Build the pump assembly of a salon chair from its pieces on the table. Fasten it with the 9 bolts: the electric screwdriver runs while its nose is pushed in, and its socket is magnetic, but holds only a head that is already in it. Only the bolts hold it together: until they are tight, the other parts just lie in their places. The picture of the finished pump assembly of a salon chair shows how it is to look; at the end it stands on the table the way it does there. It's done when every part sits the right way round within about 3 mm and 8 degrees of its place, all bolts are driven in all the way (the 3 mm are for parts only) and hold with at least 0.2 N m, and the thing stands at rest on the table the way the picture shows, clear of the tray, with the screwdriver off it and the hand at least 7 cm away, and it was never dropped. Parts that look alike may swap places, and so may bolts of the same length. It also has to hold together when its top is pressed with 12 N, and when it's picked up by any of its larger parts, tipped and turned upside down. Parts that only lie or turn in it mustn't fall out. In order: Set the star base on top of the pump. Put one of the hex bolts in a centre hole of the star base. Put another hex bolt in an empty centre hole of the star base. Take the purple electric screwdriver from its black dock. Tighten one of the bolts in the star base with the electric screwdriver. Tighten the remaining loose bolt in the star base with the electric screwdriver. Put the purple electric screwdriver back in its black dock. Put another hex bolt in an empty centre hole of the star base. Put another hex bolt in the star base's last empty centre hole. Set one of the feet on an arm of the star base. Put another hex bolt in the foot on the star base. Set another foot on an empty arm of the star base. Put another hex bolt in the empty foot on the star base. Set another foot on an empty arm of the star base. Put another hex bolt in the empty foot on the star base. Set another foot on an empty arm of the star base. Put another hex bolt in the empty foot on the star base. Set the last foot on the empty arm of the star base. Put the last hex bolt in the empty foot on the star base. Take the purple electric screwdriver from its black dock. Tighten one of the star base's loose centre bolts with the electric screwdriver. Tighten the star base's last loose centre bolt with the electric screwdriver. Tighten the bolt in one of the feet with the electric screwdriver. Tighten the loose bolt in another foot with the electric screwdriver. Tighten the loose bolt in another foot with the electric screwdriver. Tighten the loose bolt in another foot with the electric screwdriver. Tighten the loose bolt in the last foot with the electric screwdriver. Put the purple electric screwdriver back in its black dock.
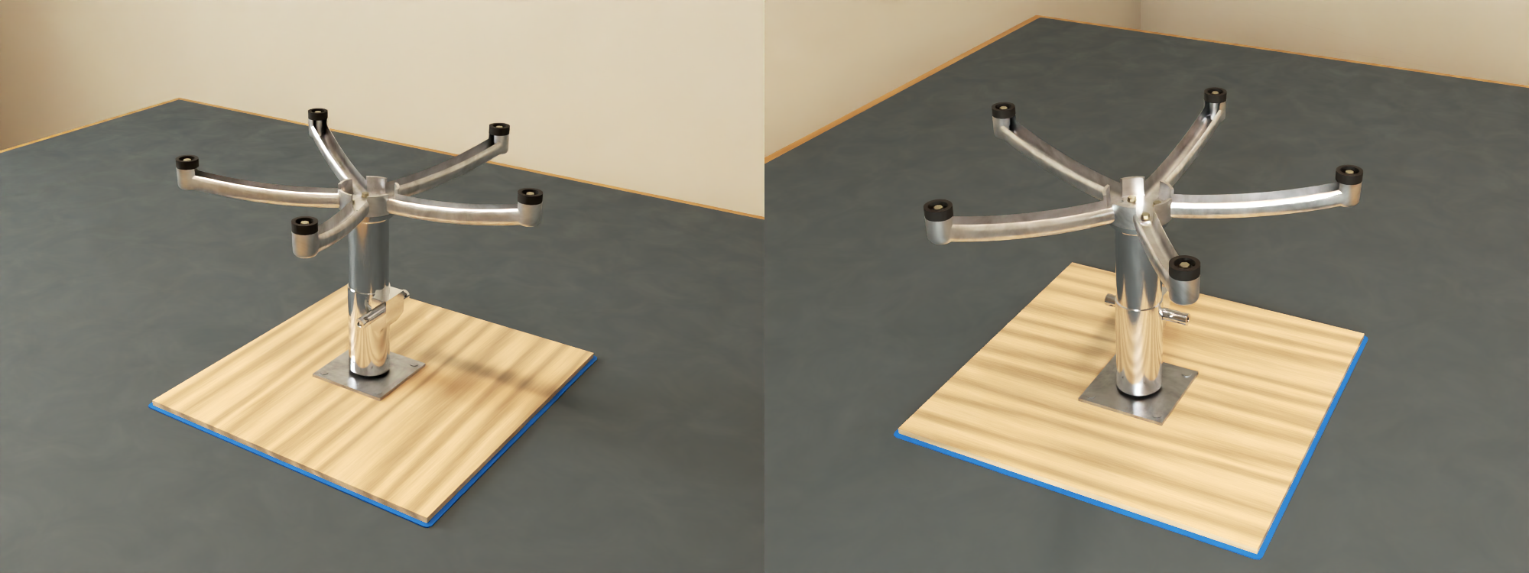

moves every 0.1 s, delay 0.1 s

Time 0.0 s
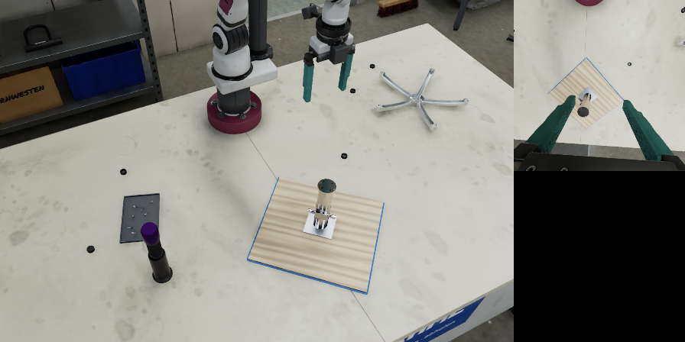C549 R538672455501600500590499544080

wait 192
R500499500
R500497500
R501495500500499500500
R503494501500497500500
R507496502500493500500
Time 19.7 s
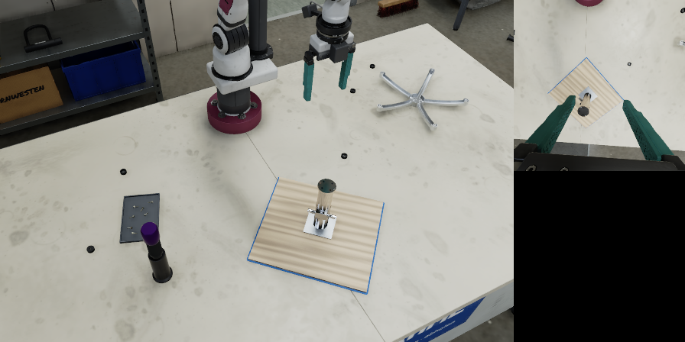C549 R538670455501600500589499545080

R515502503500487500500
R522509505501481500500
R529517508501474501500
R533522511501470500500
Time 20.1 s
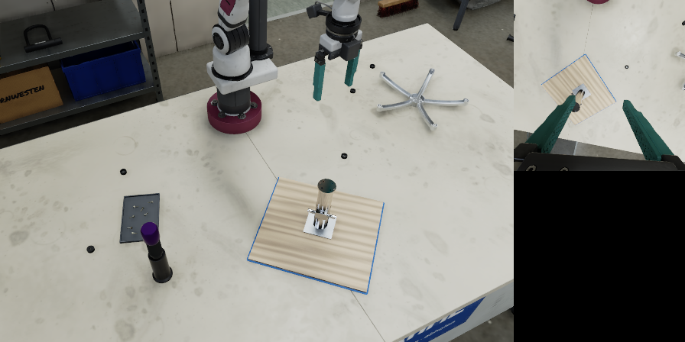C549 R544671456500600500580500560080

R535525515501468500500
R536525517500467500460
R537524518500467500460
R537523518501467500460
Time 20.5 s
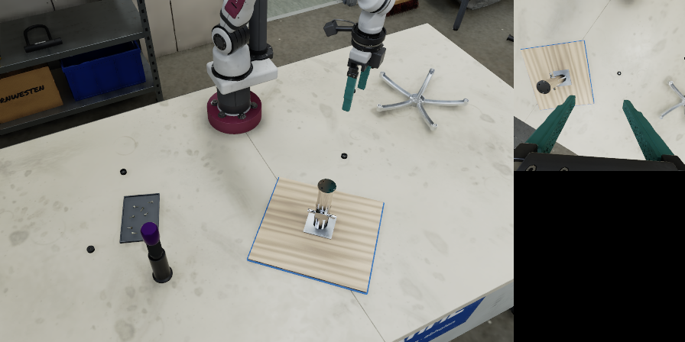C549 R558681462498600501545500589080

R536523520501468500470
R535524523500467500500
R535524525500467500500
R535523526500468500500
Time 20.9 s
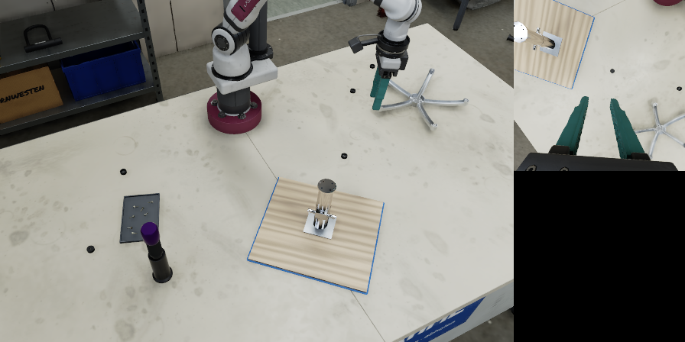C549 R573691471496600500498500600036

R534524528500468499500
R533524530500467499500
R532524531500467500500
R531524532500468500500
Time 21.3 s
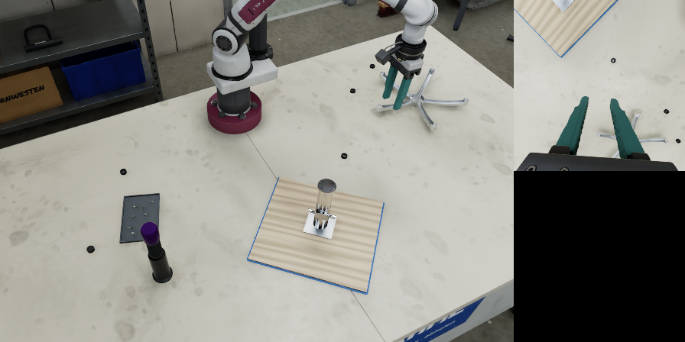C549 R588701483495600498452500588036

R530524533500468499500
R528523535500468499500
R526523537500468499500
R525522539500469499500
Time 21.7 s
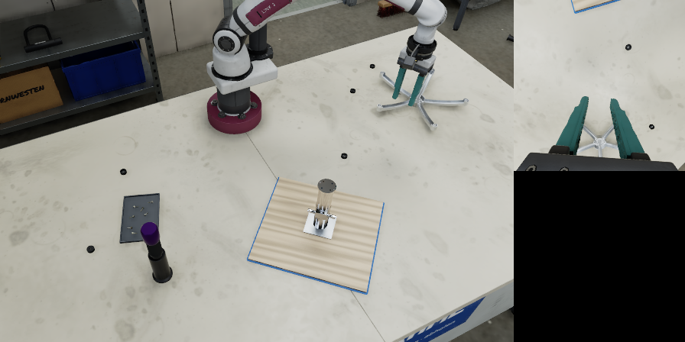C549 R600712497496600495417499556036

R523522539500469499500
R522523540499469499500
R521522541499470499500
R520521542500470499500
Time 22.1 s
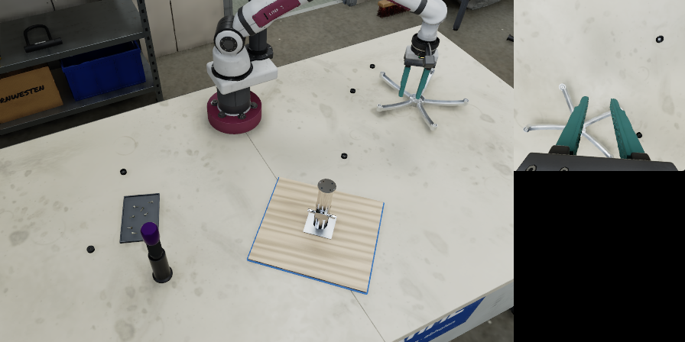C549 R610721514498600492401499514036

R518521543500470499500
R516521544500471499500
R515521544500471499500
R513520543500472499500
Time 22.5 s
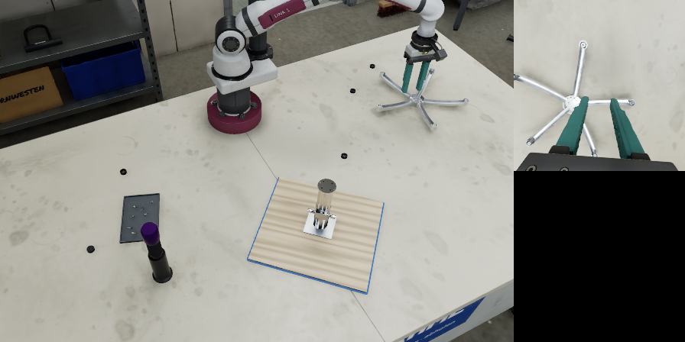C549 R617730532502600491404499470036

R512520539500475499500
R510520532501480498500
R506519522501487498500
R504516513500492499500
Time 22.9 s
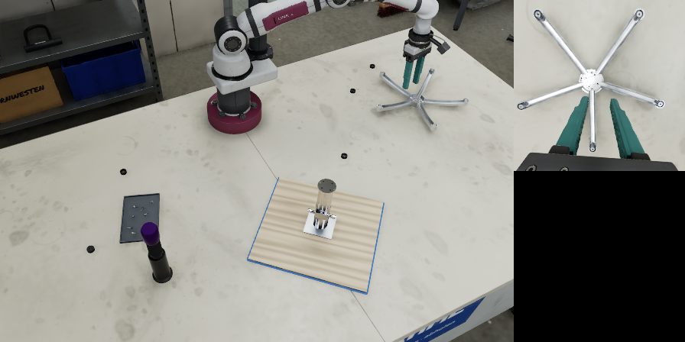C549 R622739548505600492421499438036

R502512506
R501507501
R500503499
hold
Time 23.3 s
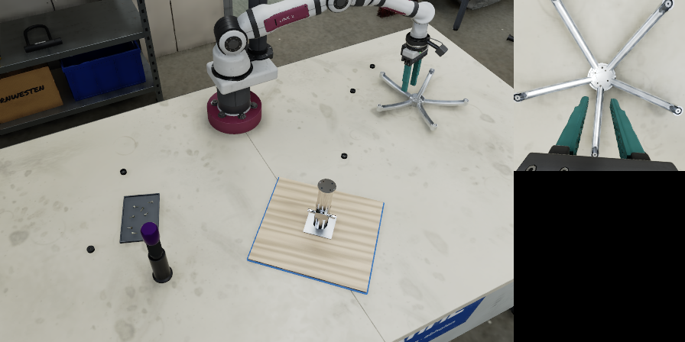C549 R622744552507599492426499433036

hold
hold
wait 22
R500501500
R500503499
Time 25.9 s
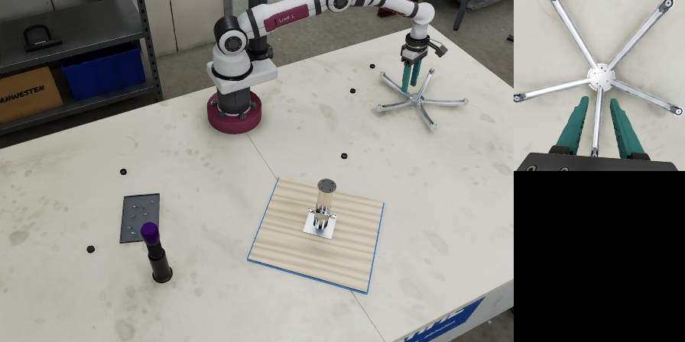C549 R622745551507599492426500433036

R500505499
R500507499
R500510499500500500492
R500511499
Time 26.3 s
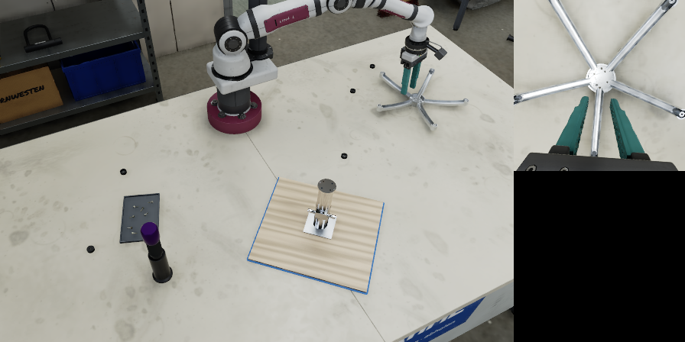C549 R622747551507599492426500433036

R500510500
R500508500
R500506500
R501504500
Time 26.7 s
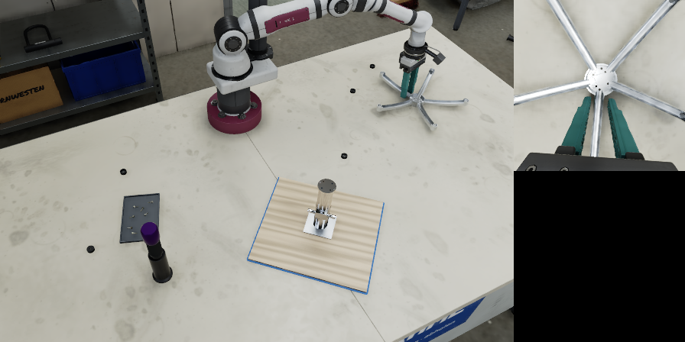C549 R622751551507599492426500433028

R501502500
hold
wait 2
R499500500500500500472
hold
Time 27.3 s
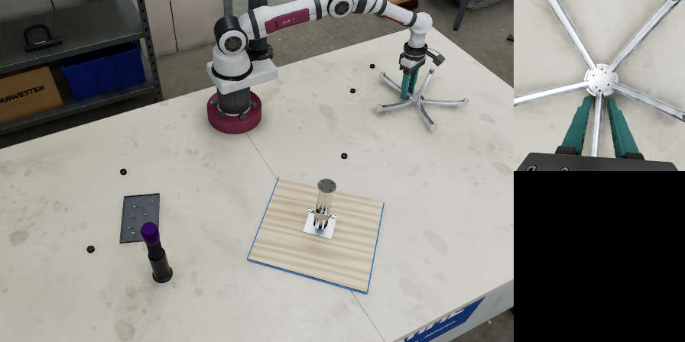C549 R622752551507599492426500433028

R500500500
hold
hold
hold
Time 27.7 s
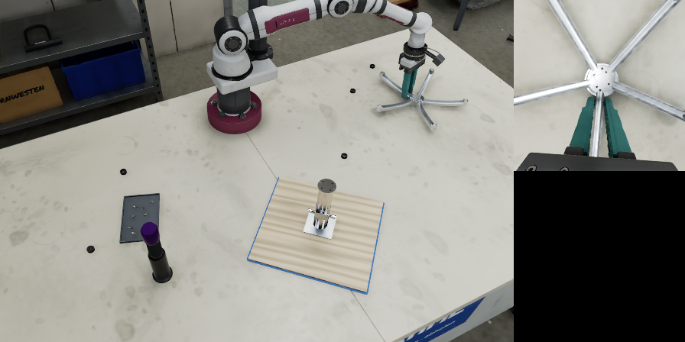C549 R622752551507599492426500433016

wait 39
R500499500
R500498500
R500494500
R500491500
R500489500
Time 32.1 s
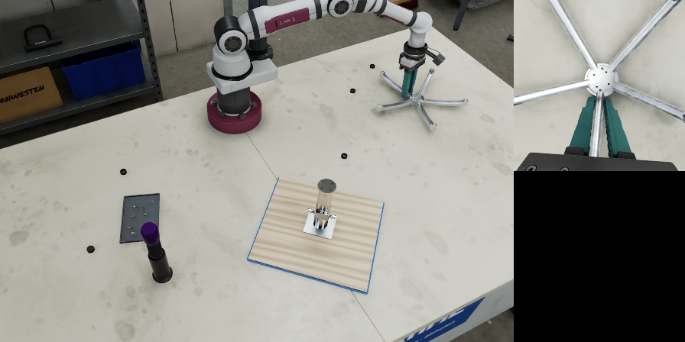C549 R622751551507599492426500433016

R501488500
R501490500
R500493500
hold
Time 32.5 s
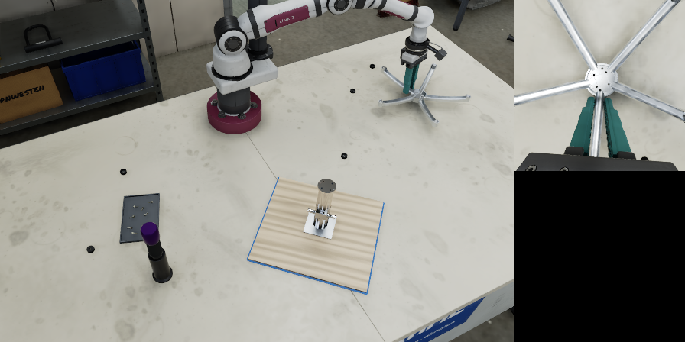C549 R622747551507599492426500433016

hold
hold
hold
hold
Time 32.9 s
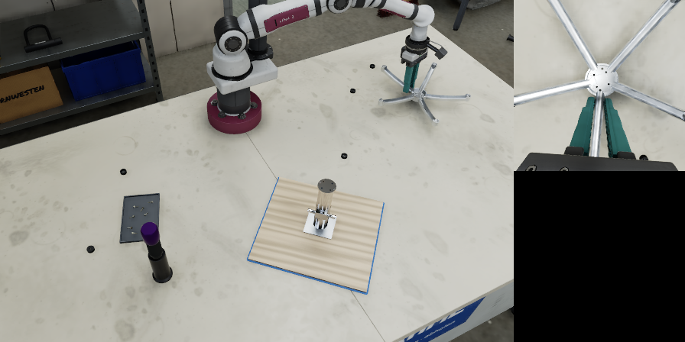C549 R622746551507599492426500433016

hold
hold
hold
hold
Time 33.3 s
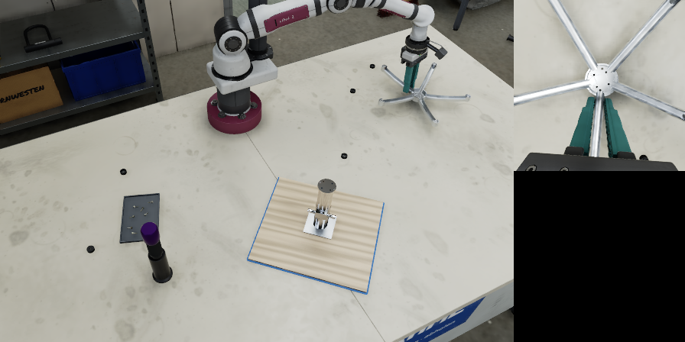C549 R622746551507599492426500433016

hold
hold
hold
hold
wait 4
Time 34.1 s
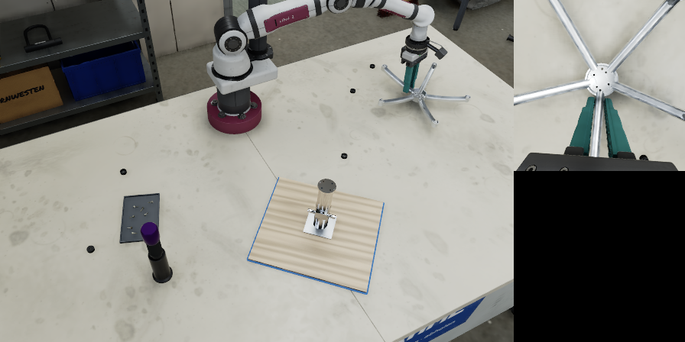C549 R622746551507599492426500433016

hold
hold
hold
hold
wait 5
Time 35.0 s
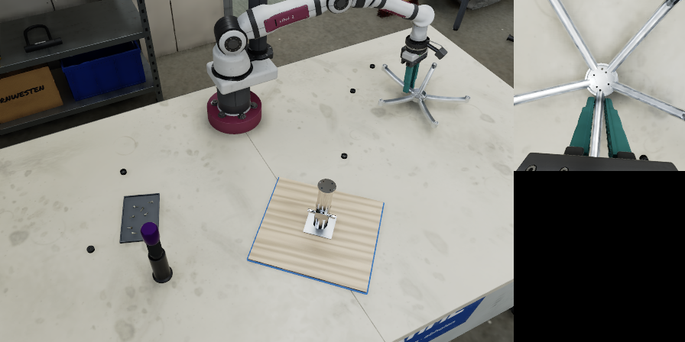C549 R622746551507599492426500433016

hold
hold
hold
hold
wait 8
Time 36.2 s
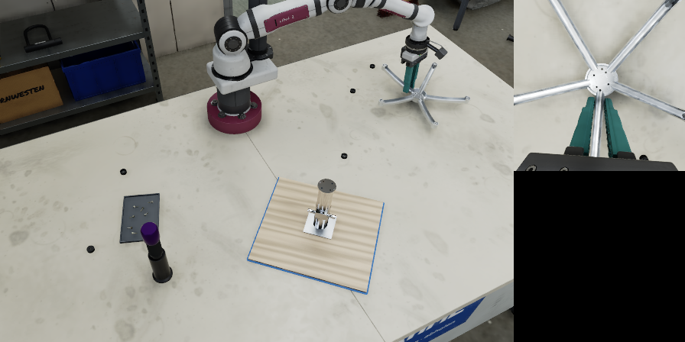C549 R622746551507599492426500433016

hold
hold
hold
hold
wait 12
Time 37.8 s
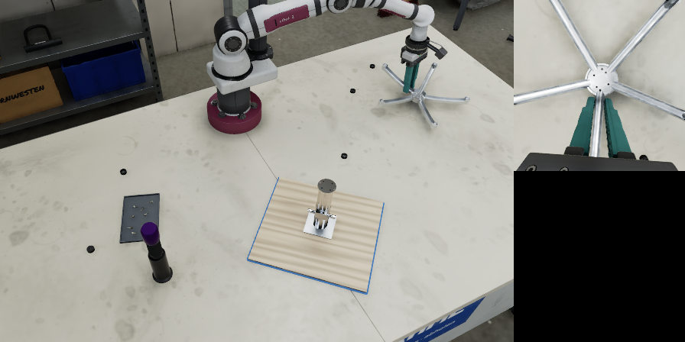C549 R622746551507599492426500433016

hold
hold
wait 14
R499499500
R496499500
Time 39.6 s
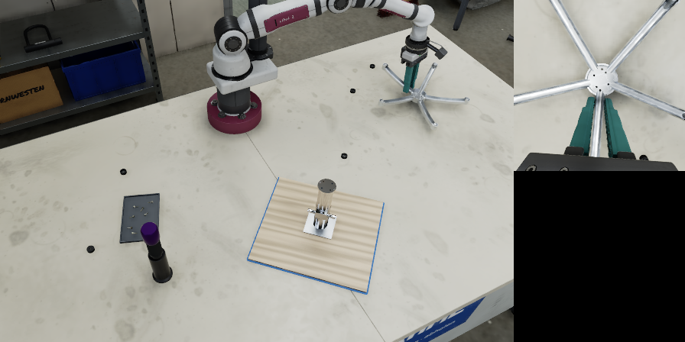C549 R622746551507599492426500433016

R491499500
R486499499
R483500499
R481501498
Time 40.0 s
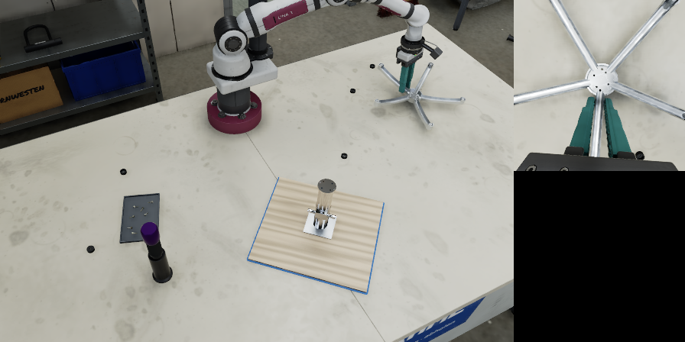C549 R618746551507599492426500433016

R484502498
R487503498
R492505499
R496506499
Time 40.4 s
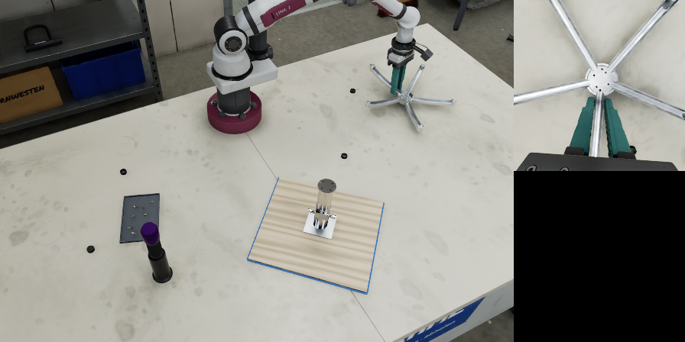C549 R612747550507599492426500433016

R499507499
R500506499
R500505500
R500504500
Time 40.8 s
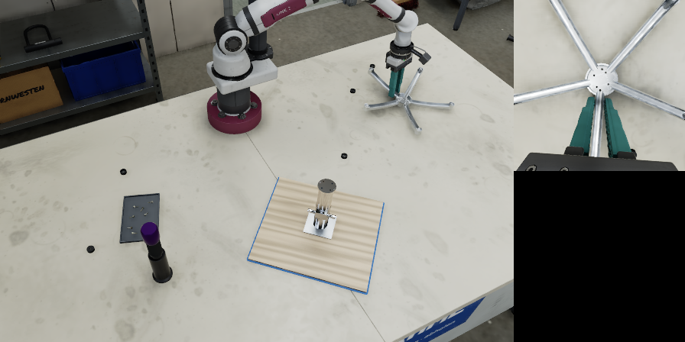C549 R611750550507599492426500433016

R500504500
R501504500
R501503500
R500502500
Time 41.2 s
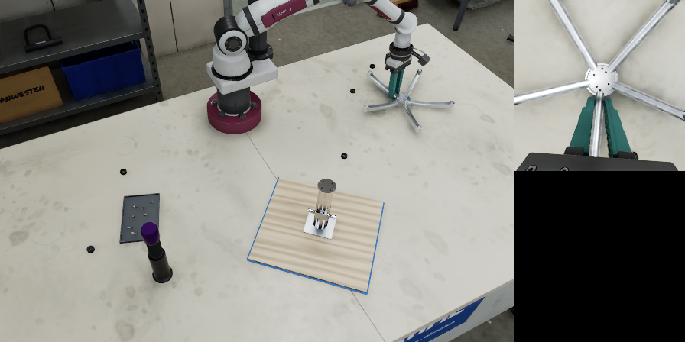C549 R611751550507599492426500433016

hold
R500501500
hold
hold
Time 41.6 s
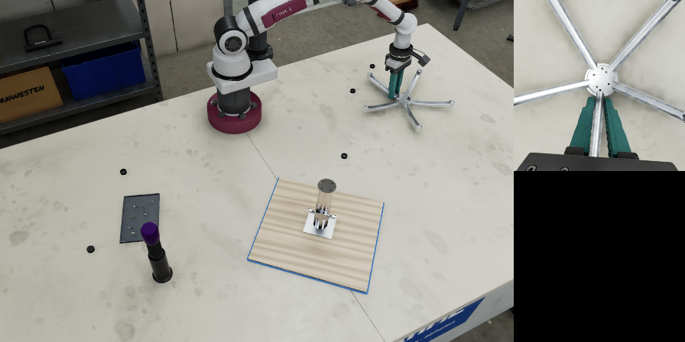C549 R611752550507599492426500433016

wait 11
R500500500500500500515
R500500500500500500514
hold
hold
hold
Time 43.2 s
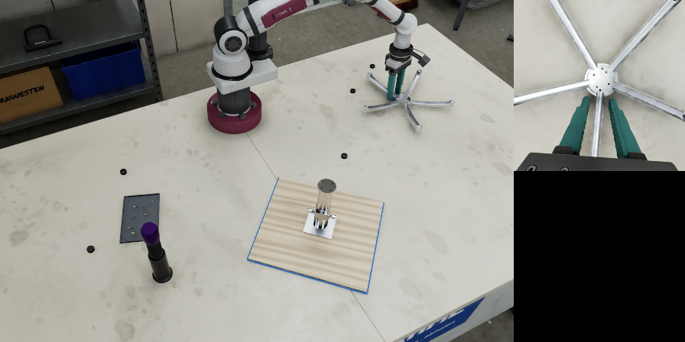C549 R611752550507599492426500433030

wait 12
R500498500
R500495500
R501492499
R502491497501500501500
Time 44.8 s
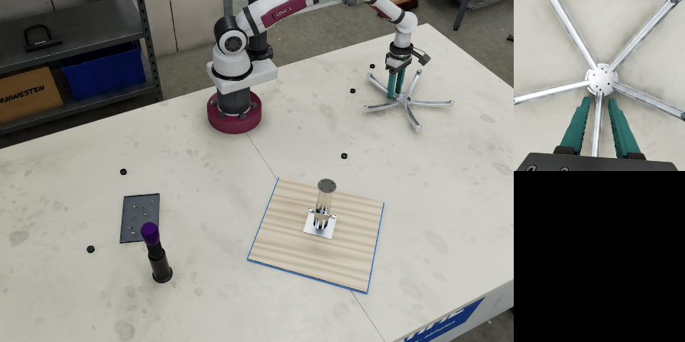C549 R611751550507599492426500433030

R504491495
R507493492502500502532
R509496489503500503500
R509498489504500503500
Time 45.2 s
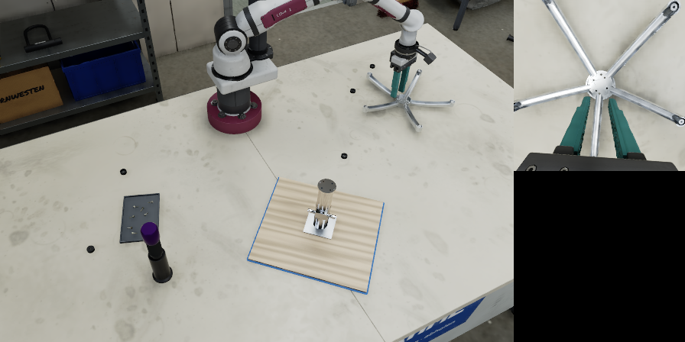C549 R614747547505600494426500433030

R509499490504500503500
R507499492503500503500
R505499494
R503499497
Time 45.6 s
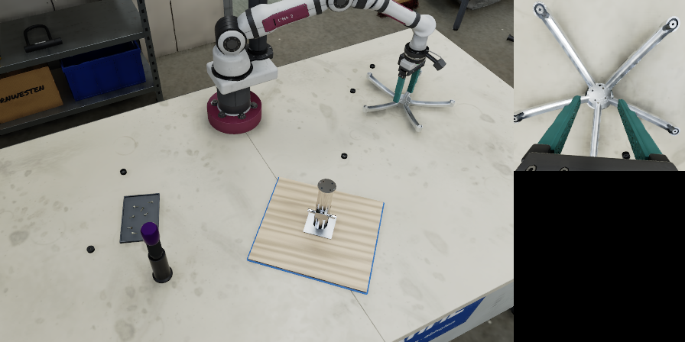C549 R617747543500600499426500433062

hold
R501500499
hold
hold
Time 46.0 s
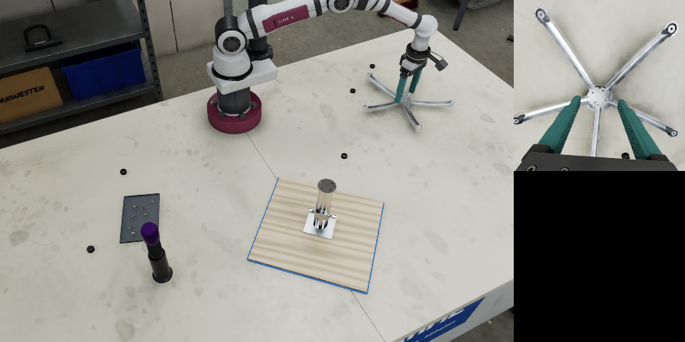C549 R618746543500600499426500433062

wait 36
R500502500
R501503500
R501504500
R501505500
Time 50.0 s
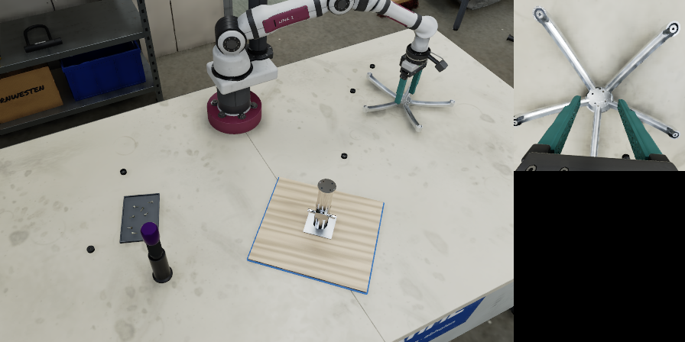C549 R618747543500600499426500433062

R500506500
R500505499
R500503499
R500502500
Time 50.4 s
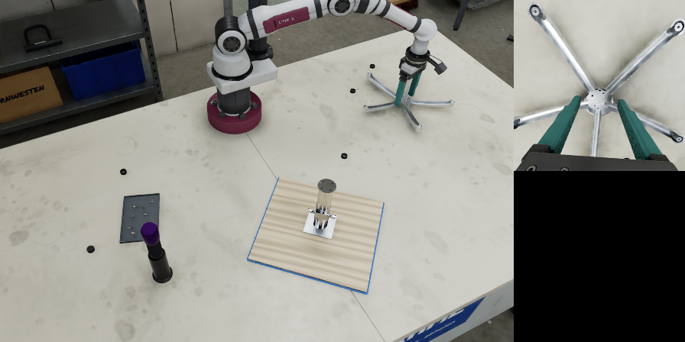C549 R618749542500600499426500433062

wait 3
R500502500500500500460
R500501500500500500460
R500501500500500500460
R500502501500500500460
